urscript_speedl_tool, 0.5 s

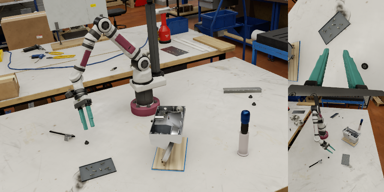R -324 689 1120, 22 76 -61, -83 48 29, 34. Camera 818, -4 45 89, 99 10 0

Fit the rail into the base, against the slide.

speedl(in_tool([-0.020, 0.214, -0.068, -0.52, 0.33, -0.19]), a=5)
rq_move(147)
